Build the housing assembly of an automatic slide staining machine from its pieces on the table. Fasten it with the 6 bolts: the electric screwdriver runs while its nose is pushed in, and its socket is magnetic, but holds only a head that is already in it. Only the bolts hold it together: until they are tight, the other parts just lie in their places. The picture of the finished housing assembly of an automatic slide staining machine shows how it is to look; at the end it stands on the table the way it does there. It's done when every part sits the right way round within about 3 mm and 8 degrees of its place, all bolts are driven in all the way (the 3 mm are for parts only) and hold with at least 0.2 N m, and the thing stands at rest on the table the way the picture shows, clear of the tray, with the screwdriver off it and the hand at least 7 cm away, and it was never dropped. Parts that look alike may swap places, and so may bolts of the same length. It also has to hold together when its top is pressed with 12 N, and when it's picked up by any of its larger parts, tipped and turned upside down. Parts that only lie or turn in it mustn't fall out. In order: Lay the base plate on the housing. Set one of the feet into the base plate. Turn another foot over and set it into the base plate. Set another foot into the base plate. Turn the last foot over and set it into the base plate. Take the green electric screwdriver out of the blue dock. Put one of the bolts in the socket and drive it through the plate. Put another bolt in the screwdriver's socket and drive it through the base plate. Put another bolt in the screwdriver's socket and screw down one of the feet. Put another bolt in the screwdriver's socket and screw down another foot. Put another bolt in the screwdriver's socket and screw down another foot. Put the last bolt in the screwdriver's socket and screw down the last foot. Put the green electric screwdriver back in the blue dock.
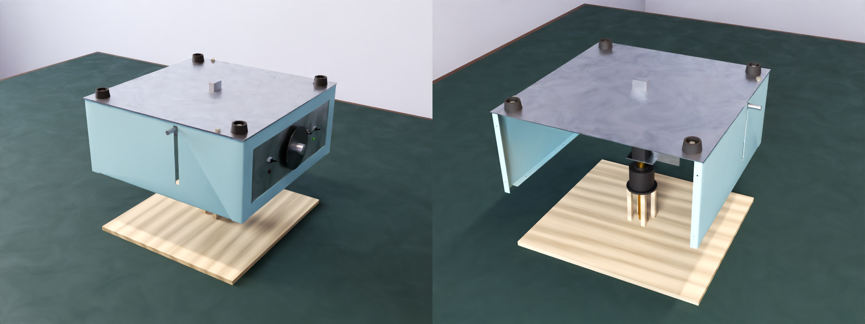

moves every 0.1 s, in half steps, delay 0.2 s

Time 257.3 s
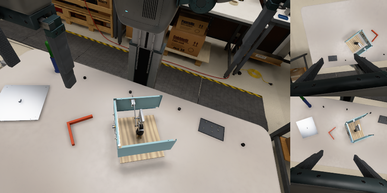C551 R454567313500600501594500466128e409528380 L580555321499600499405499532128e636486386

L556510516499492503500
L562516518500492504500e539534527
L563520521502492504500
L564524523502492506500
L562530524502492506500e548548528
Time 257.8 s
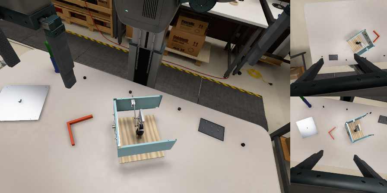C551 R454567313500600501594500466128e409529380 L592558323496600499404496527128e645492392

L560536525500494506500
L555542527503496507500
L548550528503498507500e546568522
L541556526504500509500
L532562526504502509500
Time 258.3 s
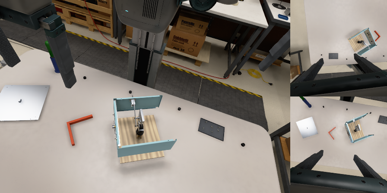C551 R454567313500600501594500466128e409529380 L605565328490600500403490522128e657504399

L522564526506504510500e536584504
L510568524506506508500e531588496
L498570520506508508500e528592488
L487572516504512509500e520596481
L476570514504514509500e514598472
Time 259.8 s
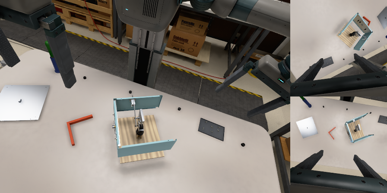C551 R454567313500600501594500466128e408528380 L590604333476596513419473552128e665556385

L425508492491530495500e451522425
L428504493491530493500e450514427
L433500495491530493500e449506430
Re506498498 L438496496491528493500
L444494495490526491500
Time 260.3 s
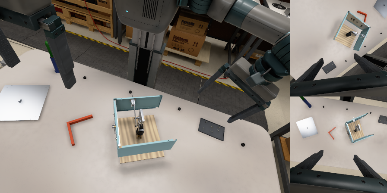C551 R454567313500600501594500466128e409529380 L574607331483598513432479570128e655563370

L446490496488524492500e451488445
L451492497489522489500
L457488496490520491500e456482456
L464486496490518491500
L468488496490518491500e465476467
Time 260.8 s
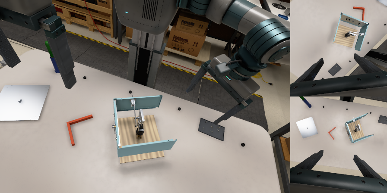C551 R454567313500600501594500466128e409529380 L563607330491599508445489583128e645561358

L471490499491516493500
L476488499492512492500e472482475
Re507508497 L480490500493510494500
L485492500494508496500e480486482
L489494500497506497500
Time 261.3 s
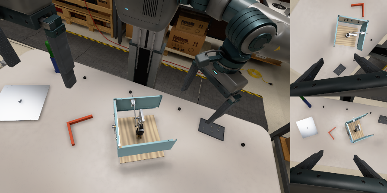C551 R454567313500600501594500466128e408528380 L557604328498600502454497589128e638557351

L494492500
hold
hold
hold
hold
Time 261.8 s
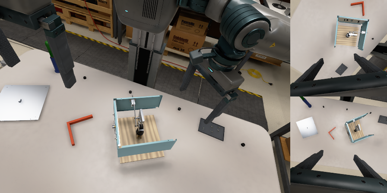C551 R454567313500600501594500466128e409529380 L555604328500600500457500590128e635555349

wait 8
R498500505
R488512514500504500500e486496508
R474526522500510500491e465494521
R451546538500520500500e437486541
R434564549499530498492e419484555
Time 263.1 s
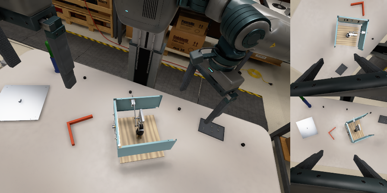C551 R454568314500600501594501465126e408529380 L555604328500600500457499590128e635555349

R421576559499540498500
R416584563499546498490 L497496503
R418586562500550500500
R419588560502554499490e422542556
R418586558502558499500
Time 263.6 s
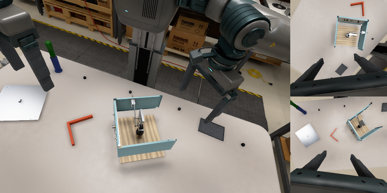C551 R439583324500600500582500443101e391528391 L555603328500600500457499590128e635555349

R418584558500562500489
R421582561500564500500
R423580560500566500488
R425580559500566500500
R427580559500568500488
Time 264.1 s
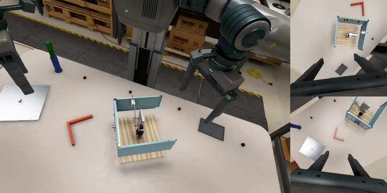C551 R422601336499600500549501413068e374537405 L555604328500600500457499590128e636555349

R425582559500570500500
R422580558500570500488
R422580558500572500500e459538567
R424582557500572500488
R426582557500572500500
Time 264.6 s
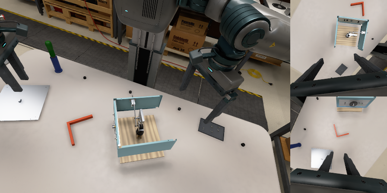C551 R406619348499600501500501400044e363546419 L555604328500600500457499590128e635555349

R426582557500570500494
R426582557500570500500
R425582555500568500500
R425582555500568500500
R426582557500566500500
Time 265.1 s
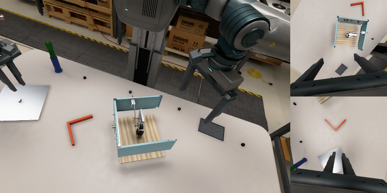C551 R390637360500600501450501414026e355554434 L555604328500600500457499590128e636554349

R426582557498564501500e484528556
R424582557498562501500
R422582556498560501500
R420580557500558500500
R422586558500554500500
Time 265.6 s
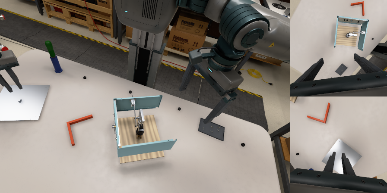C551 R374655371500600501415501447026e351561448 L555604328500600500457500590128e635556349

R427590559500548500500
R432594556499542503500
R439594551499536503500
R455582538499526503500e504526505
R473566524
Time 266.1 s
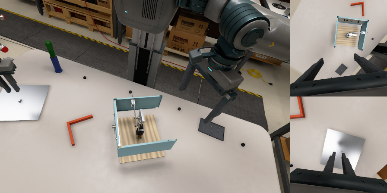C551 R358674383501600501402501481026e350568458 L555603328500600500457500590128e635556349

R489540511
hold
hold
hold
hold
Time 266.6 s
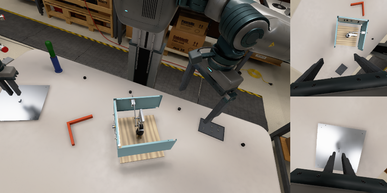C551 R353686387500600501401500490026e351572459 L555604328500600500457500590128e635555349

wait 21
R502508499
R501528497
R501550493
R499566492
R498566494
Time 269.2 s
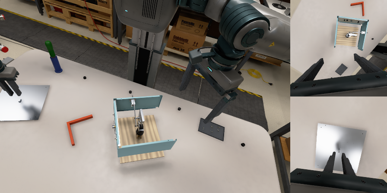C551 R353687387500600501401500490026e351573458 L555603328500600500457500590128e635555349

R497552499
R500532500
hold
hold
R501498502
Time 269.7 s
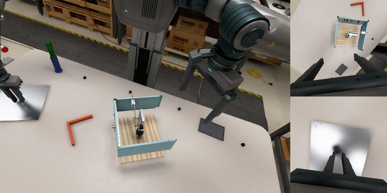C551 R352699385500600501401500490026e353580453 L555604328500600500457500590128e635555349

hold
hold
R501498502
R501498502499500498474
hold
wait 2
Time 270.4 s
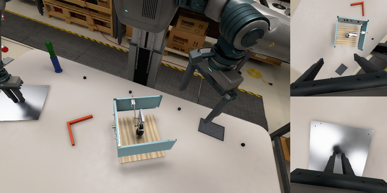C551 R352700385500600501401500490009e353580453 L555603328500600500457500590128e635555349

hold
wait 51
R501486502 L511506500
R500470500 L523516499
R502452499 L543532495
R504436498 L562544494
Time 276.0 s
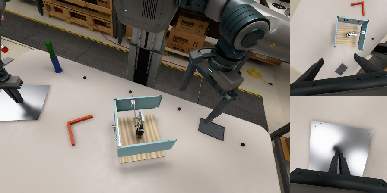C551 R352700386501600501401501490008e353580453 L556604328500600500457500590128e636555349

R510428502 L579554491497500499500
R519420499e490462513 L580558490
R537414495 L572550492
R556408490 L555540492
R574408485 L535524496
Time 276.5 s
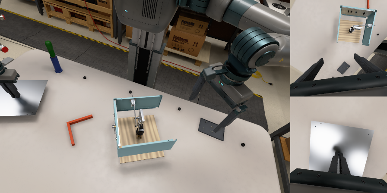C551 R354687385501600500401501490008e351574457 L569614326500600500457500590128e645558358

R583410481
R589416480
R594420481500498500500
R596420480e502476464
R596422482 Le497496497
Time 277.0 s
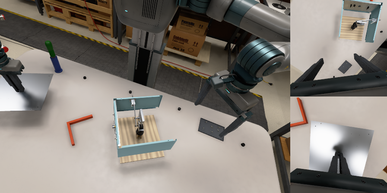C551 R370669382500600501401500490008e350568458 L574619325500600500457501590128e650560363

R599422483e507478454
R603424481 Le498492496
R603432483502498499500
R604434479500496500500
R607442477e522482424
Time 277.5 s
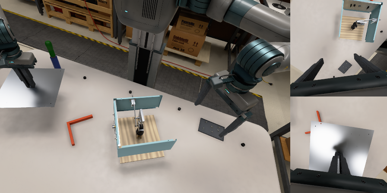C551 R390654377500600501401500489008e351563450 L574619325500600500457501590128e650560363

R613452475 Le497502497
R617464473499498498500e534490406
R619478474 Le497510497
R619484474
R620490476500496500500
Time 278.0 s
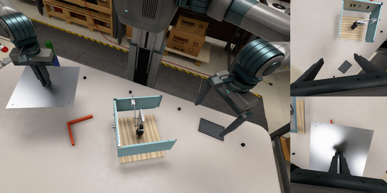C551 R413644372500600501401500488008e356561434 L574619325500600499457501590128e650559363

R621496478
R620494476
R622494475499498498500
R622496475
R622496475
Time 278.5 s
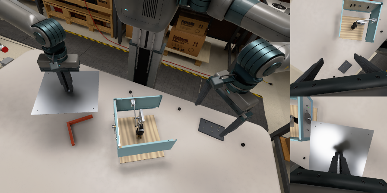C551 R439643366499600501401499486008e367561412 L575619325500600500457501590128e650559363

R622494475500496500500e591508406
R620492476 Le497502497
R618492477
R616492478
R617498479499498498500
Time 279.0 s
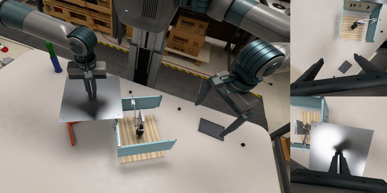C551 R465643360499600501401499485008e385564392 L575619324500600499457501590128e650560363

R618498477
R619496474
R617494475
R616494476498498501500
R615496480
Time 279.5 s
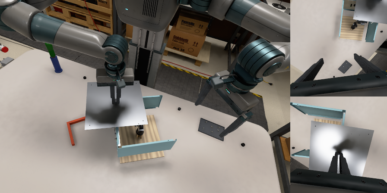C551 R490644354499600501401500484008e407566378 L575619324500600499457501590128e650559363

R616498482499498498500
R608504483499498498500
R597510483
R573516487
R548518491
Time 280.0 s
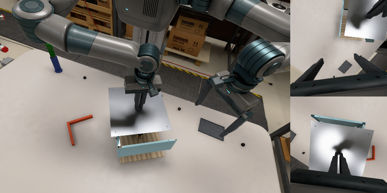C551 R514645349499600501402499483008e431568369 L575619324500600499457501590128e650559363

R526518496
R512516497
R504510500
hold
hold
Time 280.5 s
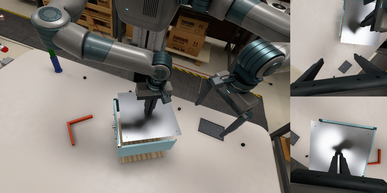C551 R523650347499600501402500482008e442571368 L575619324500600499457501590128e650559363

hold
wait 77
R496496500
R492498497
R489498494
R488498492
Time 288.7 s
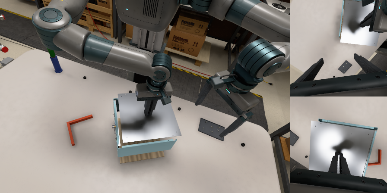C551 R523651346499600501402500482008e442572368 L575619324500600499457501590128e650559363

R488498492
R488498492
R489498494
R488498492
R488498492
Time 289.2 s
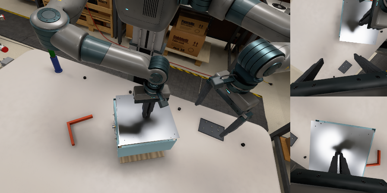C551 R521651344500600501402500482008e441572368 L575619324500600499457501590128e650559363

R490496491
R491496493
R491496495
R493498499
R496500502
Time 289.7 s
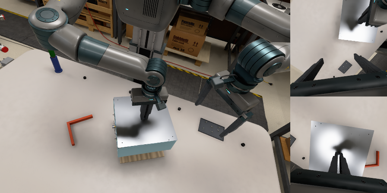C551 R519652342499600501402500482008e439572368 L575619324500600500457501590128e650559363

hold
R500498504
R497498503
R497498503
R497500503
R499494503
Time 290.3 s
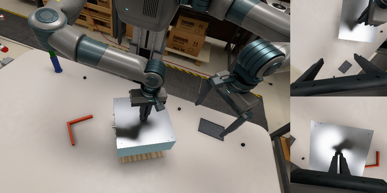C551 R518653342500600501402500482008e439573369 L575619325500600499457501590128e650559363

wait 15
R498494505500498500500
hold
hold
hold
hold
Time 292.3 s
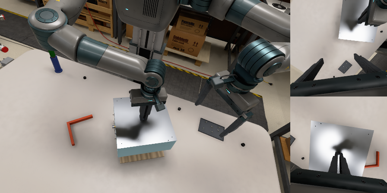C551 R518653342500600501402500482008e439573369 L575619324500600499457501590128e650559363

hold
hold
hold
hold
hold
hold
hold
hold
hold
hold
hold
hold
hold
hold
hold
hold
hold
hold
R499494503
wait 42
R499498503500500500518
hold
hold
hold
R499496503
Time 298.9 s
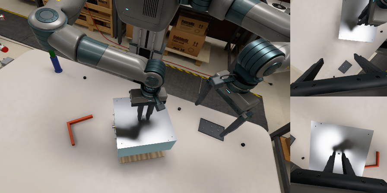C551 R519653342500600501402500482026e439573369 L575619325500600499457501590128e650559363

R500484504
R500468504
R498454505
R490446506
R466446516
R438452528
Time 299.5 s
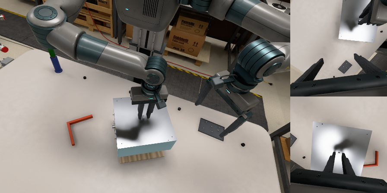C551 R519649342500600501402500482026e439571368 L575619324500600500457501590128e650559363

R410464539
R392474547
R380484550
R375488550
R373492549
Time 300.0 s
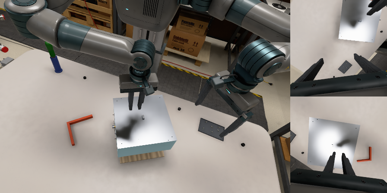C551 R506640347500600500402500481026e424565371 L575619325500600500457500590128e650559363

R373494549
R374496550
R376494551
R375494550e394484579
R375492548 Le497502497
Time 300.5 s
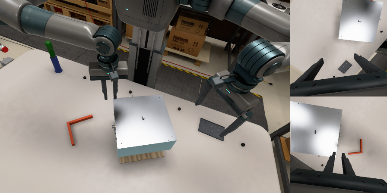C551 R479638357500600500402500482026e398564383 L575619325500600500457500590128e650559363

R373494548
R374498552
R376496551
R376494551
R374494552e421484617
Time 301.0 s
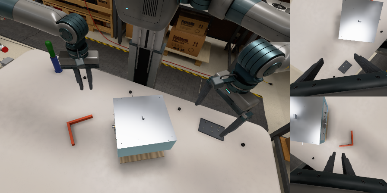C551 R453638367500600500402500482026e376561402 L575619325500600499457501590128e650559363

R373494553
R372494551
R373496548
R375496550
R383496547
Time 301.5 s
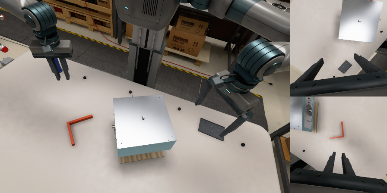C551 R426637378500600501402500482026e358558428 L575619325500600500457500590128e650558363

R402496541
R427496533
R458498519
hold
hold
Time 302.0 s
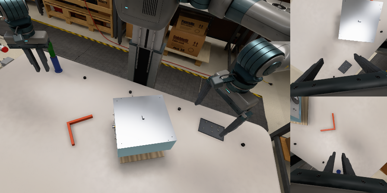C551 R403636386501600501402501482026e350557452 L574618325500600499457501590128e650559363

hold
R499498503
R499498503
hold
B497505500
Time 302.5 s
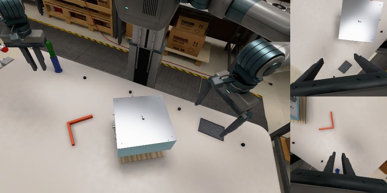C551 R401636387500600501402500482026e350557454 L574619324500600499457501590128e650559363

B491517500
B484530500
B478541500
B474549501
B472552501
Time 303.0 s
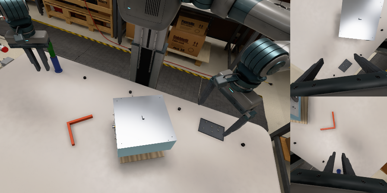C551 R406637388501600501402501482026e357557456 L580618326501600499457501590128e657558364

B473550501
B476543500
B482534500
B489522500
B495509500
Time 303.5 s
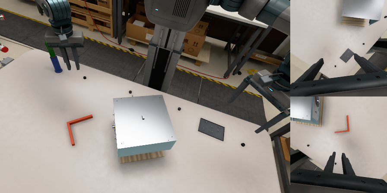C551 R438635393500600501402500481026e386557459 L612619330500600499457500590128e686559369

hold
hold
hold
hold
hold
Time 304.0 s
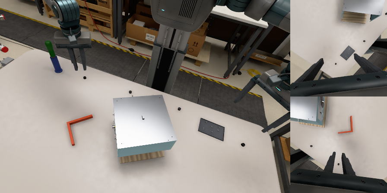C551 R443636394500600501402500481026e393557461 L616618331500600499457501590128e692559369

hold
hold
hold
hold
hold
